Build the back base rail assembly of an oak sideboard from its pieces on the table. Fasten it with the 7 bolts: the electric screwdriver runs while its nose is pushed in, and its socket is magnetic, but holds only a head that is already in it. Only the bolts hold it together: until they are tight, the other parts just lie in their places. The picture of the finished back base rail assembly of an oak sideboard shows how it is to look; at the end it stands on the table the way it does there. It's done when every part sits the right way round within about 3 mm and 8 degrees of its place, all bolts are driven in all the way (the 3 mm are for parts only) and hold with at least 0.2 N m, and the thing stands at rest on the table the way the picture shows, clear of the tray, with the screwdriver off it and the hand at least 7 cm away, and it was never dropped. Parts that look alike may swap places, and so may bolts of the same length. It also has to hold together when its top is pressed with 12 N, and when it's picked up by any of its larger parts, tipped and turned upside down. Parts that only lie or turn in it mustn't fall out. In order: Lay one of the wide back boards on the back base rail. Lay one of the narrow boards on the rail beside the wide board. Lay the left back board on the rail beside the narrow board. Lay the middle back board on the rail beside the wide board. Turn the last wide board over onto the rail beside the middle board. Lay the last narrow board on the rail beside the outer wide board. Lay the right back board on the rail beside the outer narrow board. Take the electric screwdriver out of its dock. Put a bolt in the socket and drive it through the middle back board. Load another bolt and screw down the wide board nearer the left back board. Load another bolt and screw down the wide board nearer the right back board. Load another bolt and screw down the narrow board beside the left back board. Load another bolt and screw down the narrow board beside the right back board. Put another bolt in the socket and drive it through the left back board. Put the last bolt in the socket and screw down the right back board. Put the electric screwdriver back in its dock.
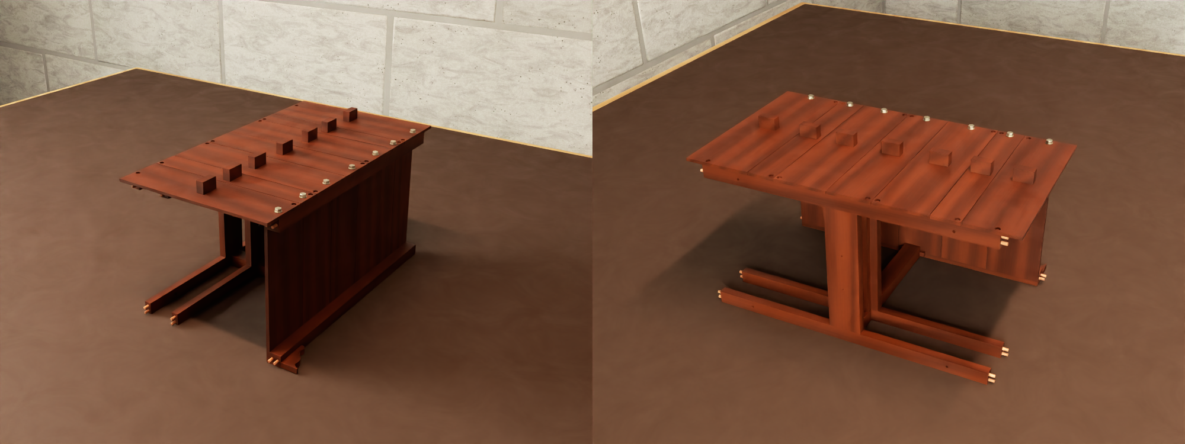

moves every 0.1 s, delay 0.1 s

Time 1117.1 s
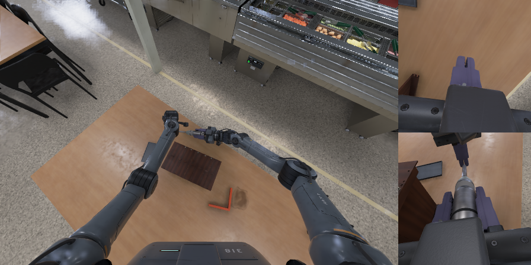C568 R491697325408533523525501597034e584625258 L448713339487599507524496597002e442635251 E500568

R497500501
hold
R499499501
R499500500
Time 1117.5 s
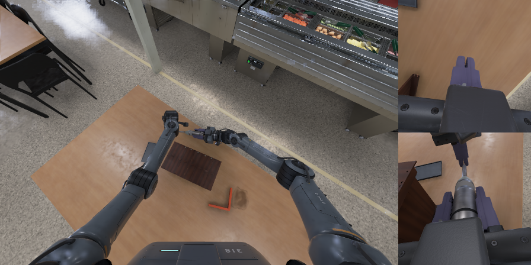C568 R490698325409533523525501597034e583625258 L448713339487599507524496597002e442635251 E500568

R498500500
L501500500
R498499500
hold
hold
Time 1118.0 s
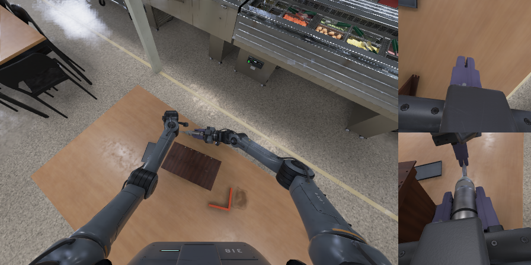C568 R490698325409533523525500597034e583625258 L448713339487599507524496597002e442635251 E500568

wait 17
R498499500
hold
R498498500
hold
R498498501
hold
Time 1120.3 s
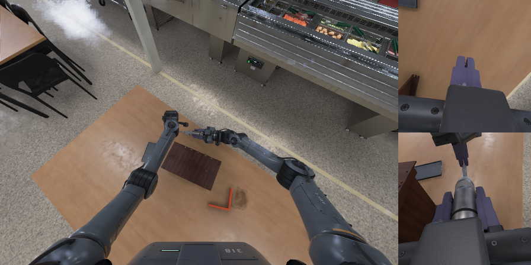C568 R490698325409534523525500597034e583625258 L448713339487599507524496597002e442635251 E500568

hold
R497498500
hold
R498498500
hold
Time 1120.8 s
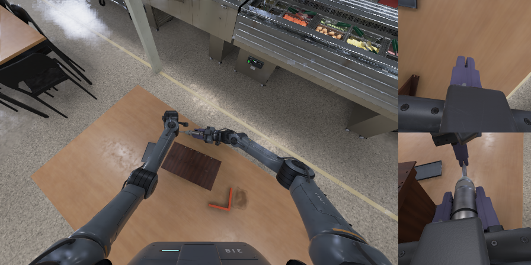C568 R490698325409534523525500597034e583625258 L448713340487599507524496597002e442635251 E500568

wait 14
R498498501
hold
R498497501
R498497501
R498497501501500502500
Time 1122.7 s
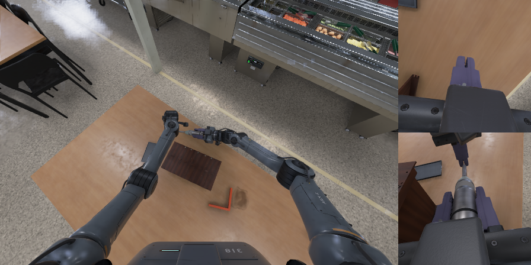C568 R490697325409534523525501597034e583625258 L448713340487599507524496597002e442635251 E500568

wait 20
R498497502
hold
R497497501
hold
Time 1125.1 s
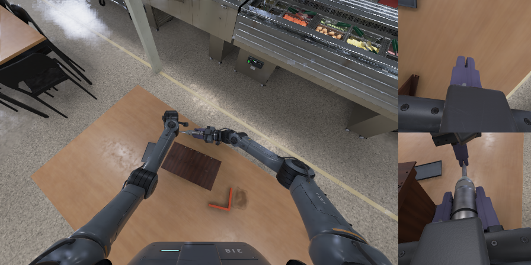C568 R490697325409534523524500597034e583625259 L448713340487599507524496597002e442635251 E500568

hold
R498496501
hold
hold
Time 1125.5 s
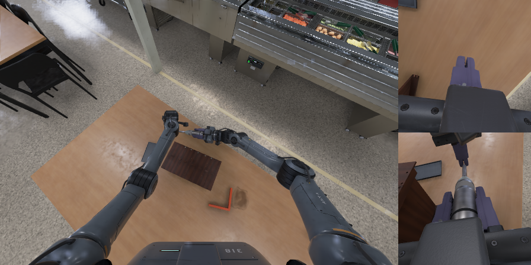C568 R490697325409534523525500597034e583625259 L448713340487599507524496597002e442635251 E500568

hold
R497497501
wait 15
R497496501
hold
hold
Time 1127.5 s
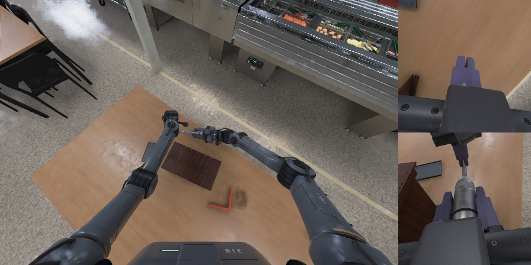C568 R490697325409535523525500597034e584625259 L448713340487599507524496597002e442635251 E500568

R497496502
hold
L502500500
R497496501
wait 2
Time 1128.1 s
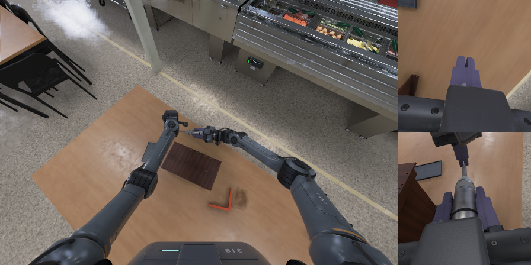C568 R489697325409535523525500597034e584625259 L448713340487599507524496597002e442634251 E500568

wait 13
R497497501
R497498501
R497499501
R495499501
R494500501
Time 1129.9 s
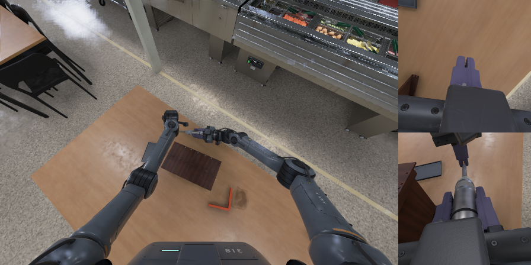C568 R489697326409534523525500597034e583625259 L448713340487599507524496597002e442634251 E500568

R494501501
R494501501
R494501501
R495500501
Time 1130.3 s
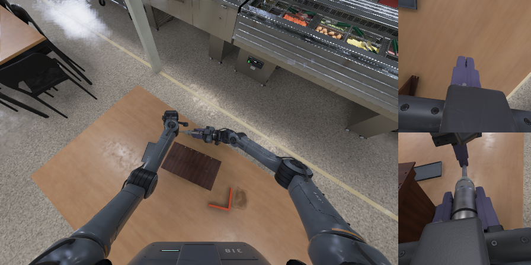C568 R489698326409533523525500597034e581625259 L448713340486599507524496597001e442634251 E500568

R497499500
R499498500 L504500499
R500497500
R500497501
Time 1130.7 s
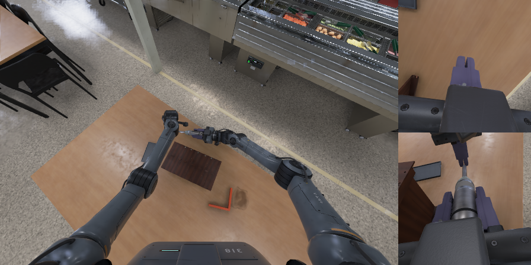C568 R489699325409533524525500597034e582626258 L448713340487599507524496597002e442634251 E500568

hold
hold
L501500500
hold
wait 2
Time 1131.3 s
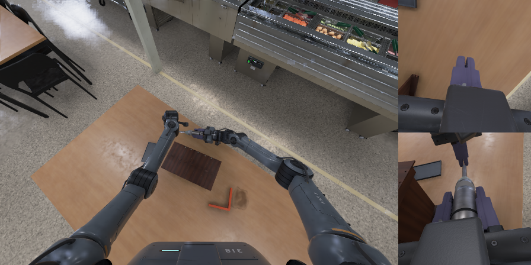C568 R489698325409534523525500597034e582625259 L448713340487599507524496597002e442634251 E500568

hold
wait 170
L501500499500500500514
L501500499500500500507
hold
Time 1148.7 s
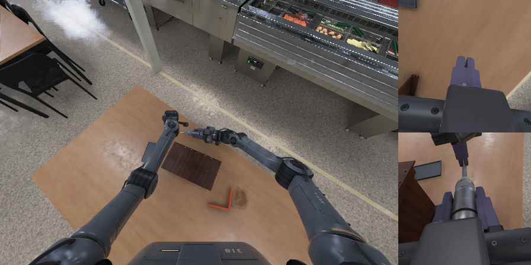C568 R489698325409533523525500597034e582625259 L448713340487599507524496597002e442635251 E500568

hold
hold
hold
hold
R502498500 L500496501
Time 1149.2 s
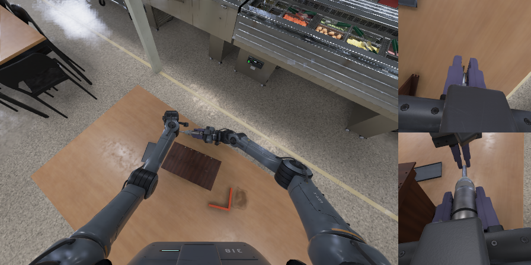C568 R489698325408532523525500597034e582626259 L449713339487599507524496597011e442635251 E500568

R505497499 L499492500
R510497497 L498489500
R514496496 L498488500
R512494497 L499492501
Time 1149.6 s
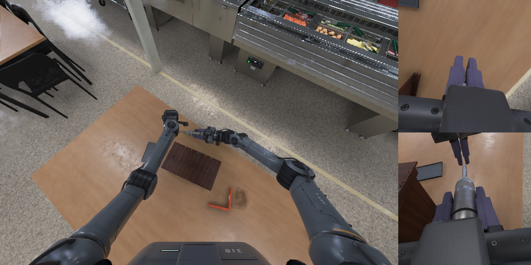C568 R492697325408533523525500597034e586625257 L448709339487599507524496597007e441635250 E500568

R509495498
R505497498 L500498499500502500500
L502495497500504500500
L505491495501507499500
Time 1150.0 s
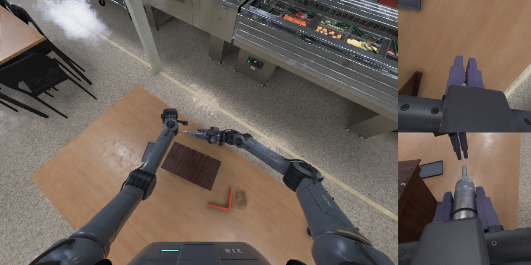C568 R495695324408533524525500597034e589624256 L448707339487599508526496596007e440636249 E500568

L507487493502511499500
L507483490503515499500
L508480487503517500500
L509479486503517500500
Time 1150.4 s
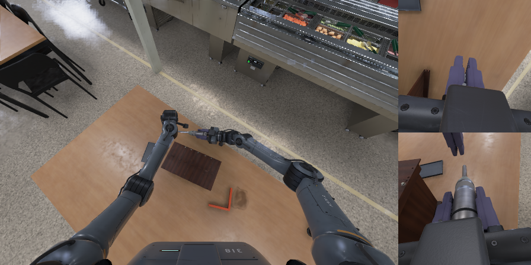C568 R495695324408533523525500597034e589624256 L451702336490599512541493591007e437640243 E500568

L508479487504517500500
R500499501 L508479487504518500500
L508480487504518500500
R498496501499500500500 L509482488504517500500
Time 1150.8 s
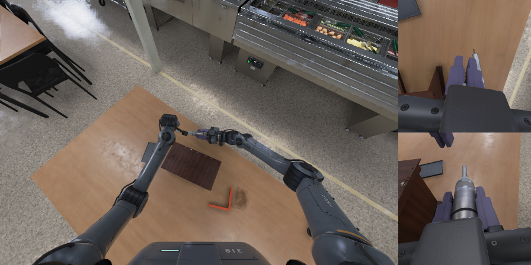C568 R495696324408533523525500597034e589624256 L455693330494598520563488576007e431644234 E500568

R497492502497499501500 L509484488504517500500
R493484506493497501500 L509487487504517501500
R488476509490495501500 L508491487505516501500
R484467510488493502500 L508493487506516501500
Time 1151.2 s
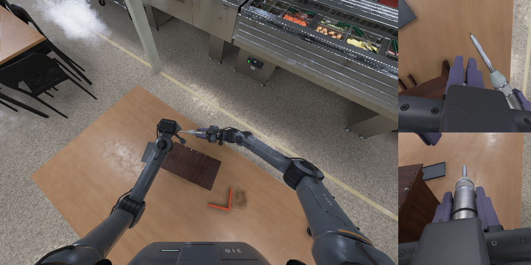C569 R493691325408534518522508597034e587621261 L460685323500596528583484553007e428647223 E500568

R483463508486492502500 L508495486505517501500
R482460505486491502500 L510497486505517501500
R482459503487489502500 L511498486506516501500
R482461499489487502500 L511499486507516502500
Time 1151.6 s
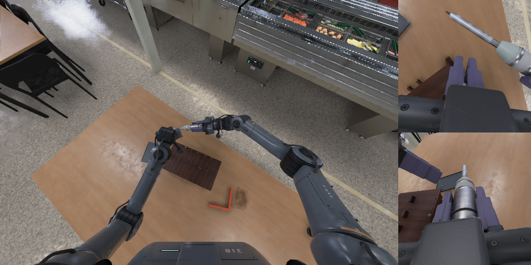C569 R487676328406534502511526596034e583614269 L463683318506594534593482532007e427648215 E500568

R482463496491485502500 L510500486507516502500
R482465491494484501500 L510500485506516502500
R483466487497484499500 L510500484506516502500
R485470483500484496500 L510500484507515502500
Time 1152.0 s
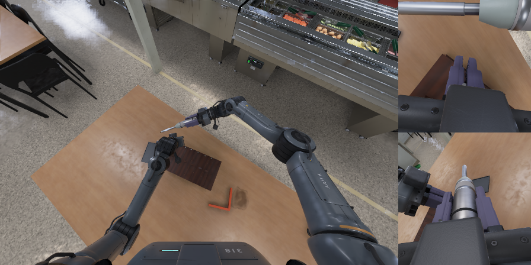C568 R479660327408531476489539592034e571602280 L468683311512590541598483507007e425649205 E500568

R486472481502485494500 L510500485508515502500
R487476479503487491500 L510500486508515502500
R488480479503489489500e495472509 L510501485508515502500
R490483481503493487500 L510502484508514503500e474494490
